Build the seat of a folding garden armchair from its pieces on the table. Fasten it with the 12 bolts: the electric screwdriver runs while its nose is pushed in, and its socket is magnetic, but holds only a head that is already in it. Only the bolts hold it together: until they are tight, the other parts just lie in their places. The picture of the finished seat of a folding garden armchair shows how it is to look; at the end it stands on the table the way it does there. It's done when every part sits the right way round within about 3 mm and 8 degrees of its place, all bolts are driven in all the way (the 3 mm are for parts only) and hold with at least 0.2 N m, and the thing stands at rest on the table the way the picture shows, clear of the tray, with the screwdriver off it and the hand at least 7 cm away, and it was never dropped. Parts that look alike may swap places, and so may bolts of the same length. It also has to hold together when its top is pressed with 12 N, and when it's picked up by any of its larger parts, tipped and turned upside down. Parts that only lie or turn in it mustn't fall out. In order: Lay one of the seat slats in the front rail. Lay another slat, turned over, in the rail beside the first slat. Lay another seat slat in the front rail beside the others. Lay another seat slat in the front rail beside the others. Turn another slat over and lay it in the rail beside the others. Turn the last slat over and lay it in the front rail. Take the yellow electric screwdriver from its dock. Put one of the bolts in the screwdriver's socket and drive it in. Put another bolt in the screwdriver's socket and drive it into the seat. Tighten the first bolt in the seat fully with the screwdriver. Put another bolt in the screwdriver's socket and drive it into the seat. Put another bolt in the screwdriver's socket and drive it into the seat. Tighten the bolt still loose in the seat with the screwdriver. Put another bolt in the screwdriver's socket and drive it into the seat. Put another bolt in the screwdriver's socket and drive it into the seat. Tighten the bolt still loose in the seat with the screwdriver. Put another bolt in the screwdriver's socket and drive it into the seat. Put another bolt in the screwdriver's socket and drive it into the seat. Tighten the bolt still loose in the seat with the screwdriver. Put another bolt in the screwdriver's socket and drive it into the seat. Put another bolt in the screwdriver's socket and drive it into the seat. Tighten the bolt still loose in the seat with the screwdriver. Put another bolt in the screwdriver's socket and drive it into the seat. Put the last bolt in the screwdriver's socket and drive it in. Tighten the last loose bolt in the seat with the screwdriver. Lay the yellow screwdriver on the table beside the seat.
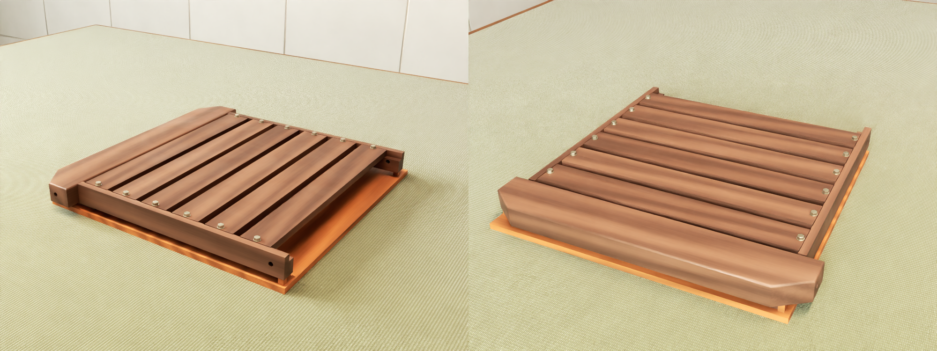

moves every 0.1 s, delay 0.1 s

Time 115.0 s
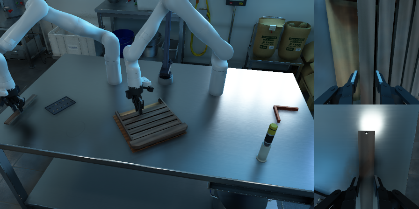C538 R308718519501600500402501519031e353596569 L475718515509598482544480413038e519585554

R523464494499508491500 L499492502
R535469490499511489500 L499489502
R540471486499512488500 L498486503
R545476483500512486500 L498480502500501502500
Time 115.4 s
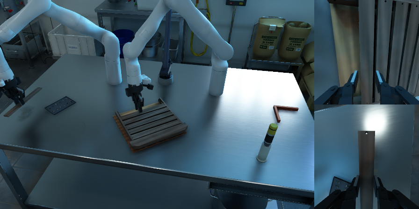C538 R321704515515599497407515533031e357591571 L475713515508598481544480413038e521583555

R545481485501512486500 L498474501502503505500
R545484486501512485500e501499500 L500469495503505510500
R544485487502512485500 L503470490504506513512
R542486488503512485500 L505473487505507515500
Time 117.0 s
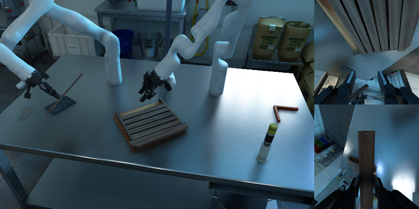C538 R385681495575565487472550582031e360590566 L482678495436577503510513401050e592571518

R539486488508508485500 L506479482501506518500
R539486486508507485500 L506479482501506519500
R536487486508507484500 L506480482500506519500
R537487486508506484500 L507481481500505519500
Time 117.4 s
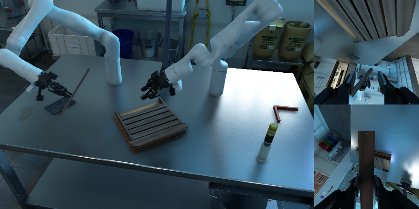C538 R402676490586549485492543590031e360593562 L485669488419558509498513401050e615586504

R539486486508506485500 L506480481500505519500
R542485487509505485500 L507480480500504519500
R541486487510505485500 L506478481499504519500
R543487487510504484500e499511489 L505477480499504519500
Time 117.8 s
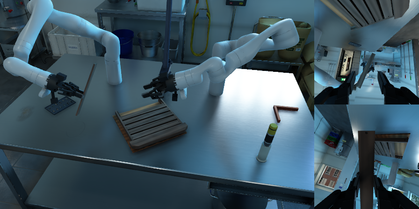C538 R419670484594531483507530595031e361595557 L488661480408536514489510401050e632609493

R545486487509504484500 L504476478499503519500
R547486487509503485500 L504475477499503519500
R548486487509502485500 L500477479498503518500
R547488488509502486500 L492482483498502516500
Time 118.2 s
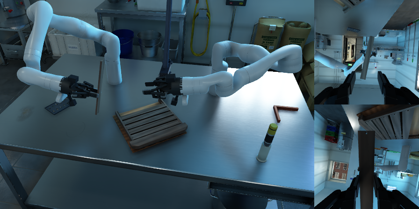C538 R439663478598512483516514598031e362600550 L489650471402511517483503402050e639632487

R544492490509502487500 L484488491499501512500
R539495492507501490500 L481493499500500507500
R533498493504501494500 L484496502
R525499494 L490499503
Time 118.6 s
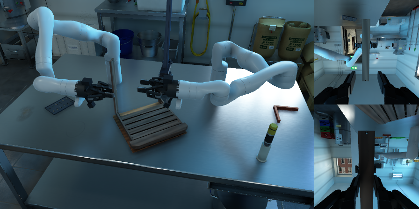C538 R456661475598500482518501598031e365604543 L482647470402500519481500402050e634643482

R517499495 L495500501
R510499497500500500500
R505499499
hold
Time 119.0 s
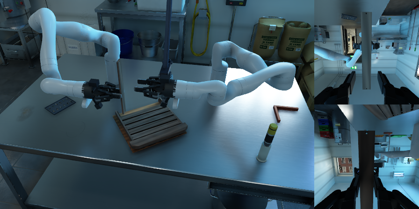C538 R461661473598499482518501598031e367604541 L481647470402500518482500402050e633643481

L500500500
hold
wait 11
L497500500
L493500501500500500494
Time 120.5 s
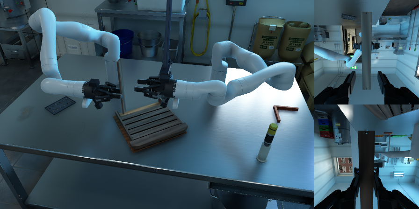C538 R461661473598499482518501598031e367604541 L481647470402500518482500402050e633643481

L488500503
L485500503
L482500503
L479500504
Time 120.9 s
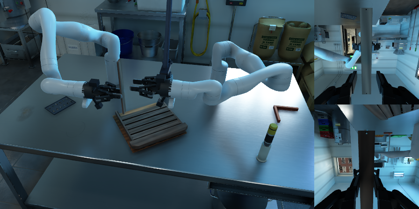C538 R461661473598499482518501598031e367604541 L475647471402500518482500402044e628643479

L480500504
L482500503501501500500
L487500502
L490500503500500500500
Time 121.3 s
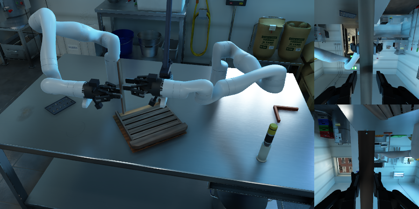C538 R461661473598499482518501598031e367604541 L467647472402500519481501402044e621644477

L494500502
L496500502
hold
L500500500
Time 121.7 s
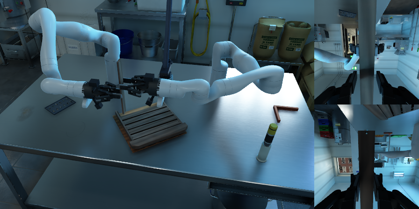C538 R461661473598499482518501598031e367604541 L465647473402500519481501402044e620644476

L500500500500500500482
hold
hold
hold
hold
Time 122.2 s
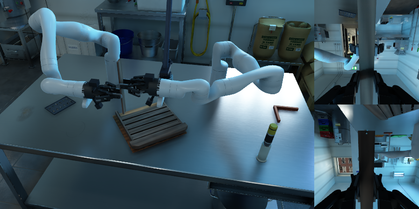C538 R461661473598499482518501598031e367604541 L465647473402500519481501402031e620644476

hold
L500500500500500500494
hold
L500500500500500500490
hold
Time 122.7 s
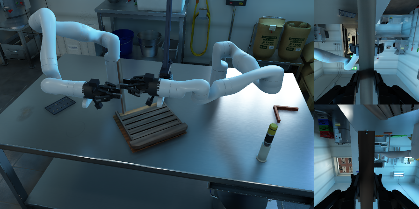C538 R461661473598499482518501598031e367604541 L465647473402500519481501402030e620644476

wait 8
R500500500500500500518
hold
hold
hold
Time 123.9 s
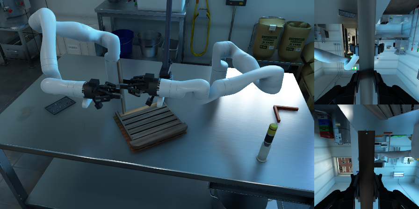C538 R461661473598499482518501598050e367604541 L465647473402500519481501402030e620644476

hold
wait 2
R499500500
R496500500
R492501501 L504500500500500499500
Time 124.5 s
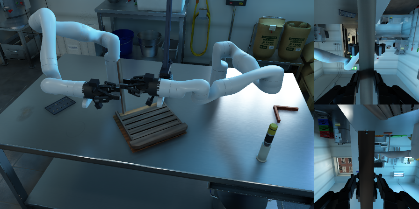C538 R460661474598499482518501598049e366604541 L465647473402500519481501402030e620644476

R489501502 L510501500500500498500
R489500504499500501500 L513506505501499495500
R489500505497500503500 L511513513501499491500
R487502508494499505500 L507518520501499486500
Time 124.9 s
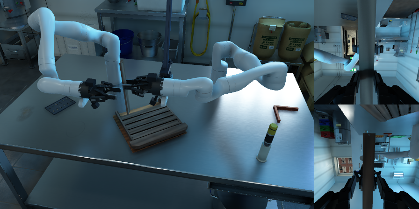C538 R456661475598501481519503598049e365603544 L470650476402507518482503402030e624637479

R483505511492499507500 L504519521502498483500
R479507514490499509500 L502520523502498481500
R477508517488499511500 L501521523502497481500
R476509517486498512500 L501520522502497481500
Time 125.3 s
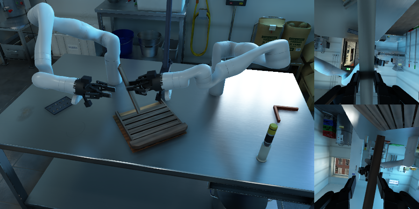C538 R447664481598510482516519597049e363598550 L471658485406531516487510401030e620612486

R476509517486497512463 L501518521501497481500
R478508517487496512500 L500518520501496481500
R477509516487497513500 L500519520501495481500
R479510515487496513500e499488518 L500519519501495481500
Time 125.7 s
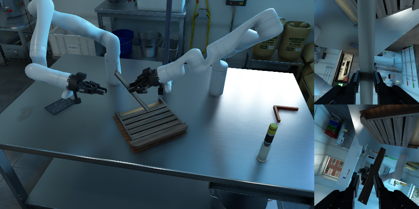C538 R437667488596524482507541591012e363592558 L471666493417555512496516401030e605587500

R478510514487495512500 L500517518500495481500
R479509514487494512500 L500516519500495481500
R479508514487494512500 L501515520499494481500
R480508514488494512500 L501514518499494482500
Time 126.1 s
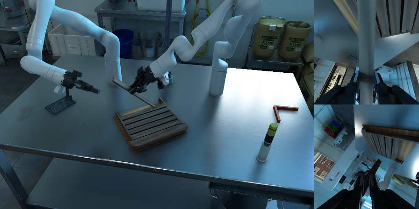C538 R428671494592537483492558581012e362588565 L471674501434575507508516402030e585570519

R481508513490494511500 L500513517499494484500
R482507512490494511500 L500514516499494484500
R483507512490494511500 L501515517498494484500e460491537
R484506511490493510500 L501515516498494485500e460494537
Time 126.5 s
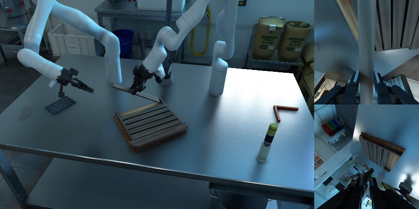C538 R420675499586548484475567570012e364584570 L471679508452588501520512403030e568565534

R484507511490492510500 L501517517498494485500
R484507511490492511500 L500518518497493484500e459503532
R483507512490492512500 L500520519496493483500e456506533
R483507513490491512500 L500521519496493483500
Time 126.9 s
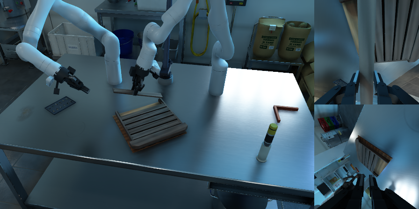C538 R413678504580559486457571555012e365581575 L471686515472596495531504405030e552565547

R482507513490490512500 L502524517496492482500
R480507512491490511500 L503527516496492482500
R480508512491489511500 L502531513495493482500
R480508513491489512500 L500534510495493483500
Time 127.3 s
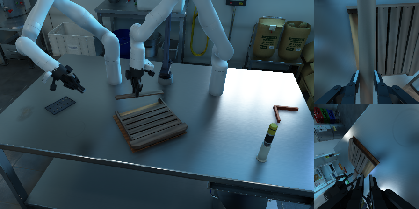C538 R405681509571569488439570537012e367577579 L472696522497599487541490410030e534572556

R482507514491488512500 L500535506496494486500
R482507514492488512500 L501535502497497491500
R481507513492488511500 L501530500498499496500
R480507513493488511500 L500524501e486513503
